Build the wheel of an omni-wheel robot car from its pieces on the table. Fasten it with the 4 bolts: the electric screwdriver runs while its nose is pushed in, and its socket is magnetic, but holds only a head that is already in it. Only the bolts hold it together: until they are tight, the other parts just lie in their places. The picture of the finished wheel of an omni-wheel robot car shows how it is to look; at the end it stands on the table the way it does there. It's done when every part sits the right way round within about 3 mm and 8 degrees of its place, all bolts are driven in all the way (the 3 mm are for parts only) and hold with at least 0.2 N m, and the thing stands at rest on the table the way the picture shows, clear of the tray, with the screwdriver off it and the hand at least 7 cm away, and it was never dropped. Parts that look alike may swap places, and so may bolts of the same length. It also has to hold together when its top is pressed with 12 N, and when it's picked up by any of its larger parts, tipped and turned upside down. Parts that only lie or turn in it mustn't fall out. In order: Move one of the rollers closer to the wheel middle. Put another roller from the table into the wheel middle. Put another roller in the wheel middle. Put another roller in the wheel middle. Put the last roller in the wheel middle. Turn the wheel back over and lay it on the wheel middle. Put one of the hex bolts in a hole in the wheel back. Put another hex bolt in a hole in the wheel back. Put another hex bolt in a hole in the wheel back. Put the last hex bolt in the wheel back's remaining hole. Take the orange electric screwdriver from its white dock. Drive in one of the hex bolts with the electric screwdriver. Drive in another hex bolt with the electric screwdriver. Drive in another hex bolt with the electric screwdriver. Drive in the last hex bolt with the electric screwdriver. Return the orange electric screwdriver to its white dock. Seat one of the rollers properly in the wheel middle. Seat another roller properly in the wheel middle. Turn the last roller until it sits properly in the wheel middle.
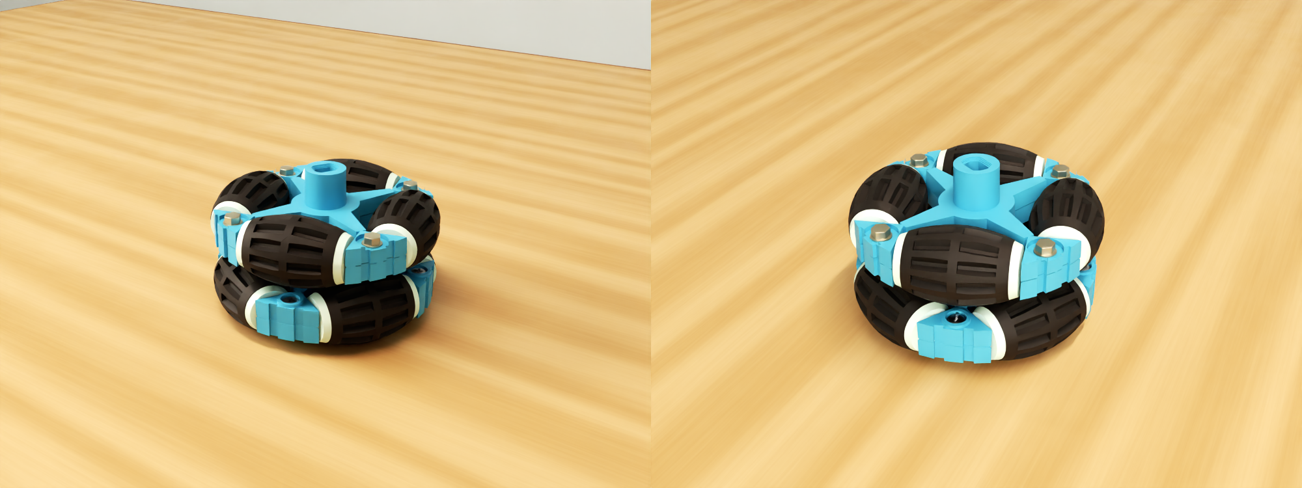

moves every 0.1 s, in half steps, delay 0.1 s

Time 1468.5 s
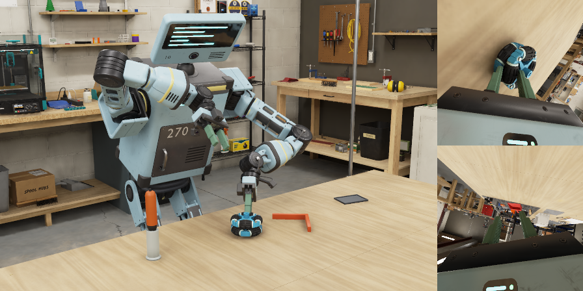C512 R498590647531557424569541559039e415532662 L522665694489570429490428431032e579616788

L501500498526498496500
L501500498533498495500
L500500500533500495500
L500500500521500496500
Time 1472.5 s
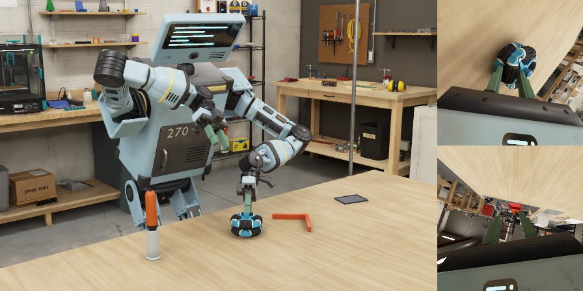C512 R498590647531557424569541559039e415532662 L522665694490570430490429430032e579616788

L500500500521500498500
L500500500530500496500
L500500500531500494500e498462445
L500500500524500495500
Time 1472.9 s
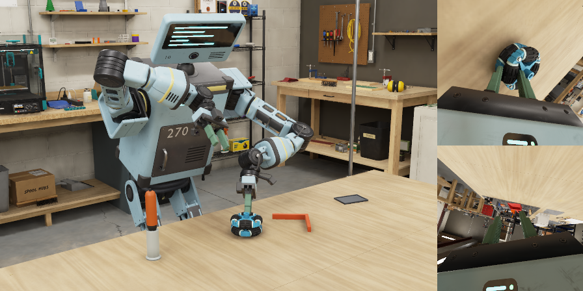C512 R498590647531557424569541559039e415532662 L522665694491581442489442420032e579612781

L500500500512500499500
hold
hold
L500500500500500500514
L500500500500500500507
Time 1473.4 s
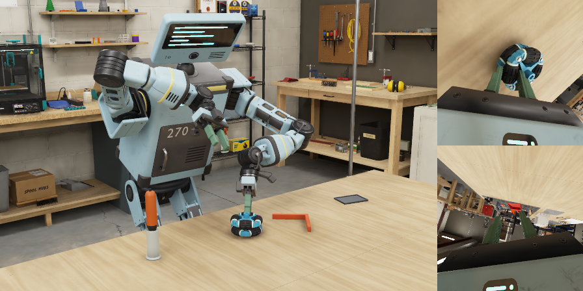C512 R498590647531557424569541559039e415532662 L522665694492586449488448415032e579608776

hold
hold
hold
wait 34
L499490506
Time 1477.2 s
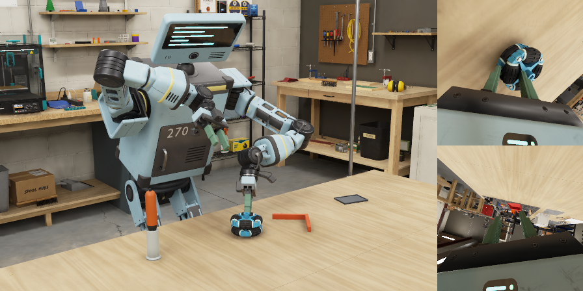C512 R498590647531557424569541559039e415532662 L522665694492586449488448415039e579608776

L502474516
L501456518503500512500
L496444514509502530500
L490448493513502545500
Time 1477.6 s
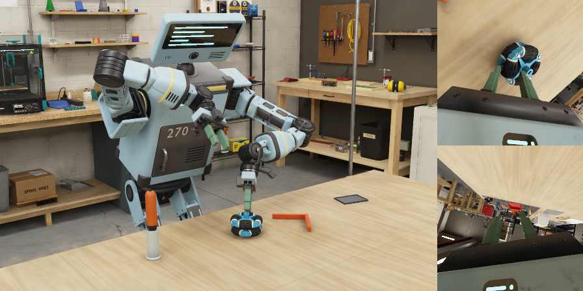C512 R498590647531557424569541559039e415532662 L522660696489586450490449415039e581606778

L482460466520502555500
L479472449524502559500
L477478442526504560500
L477488444529504559500
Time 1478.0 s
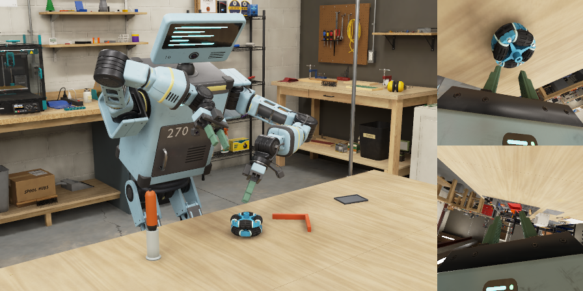C512 R498590647531557424569541559039e415532662 L519650691456581462507460408039e582602777

L473492447530504557500
L470504454529506552500
L469516462527508543500
L468524477521506531500
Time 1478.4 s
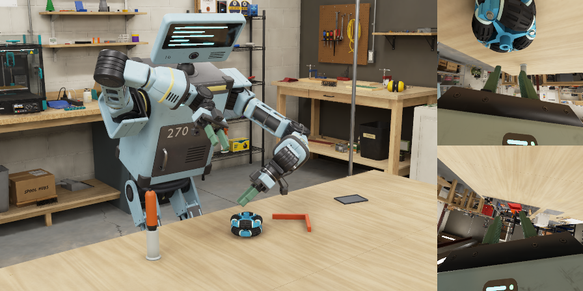C512 R498590647531557424569541559039e415532662 L513649679424561480515486402039e571610764

L473530492513502519500
L485524500507500510500
L495510502
hold
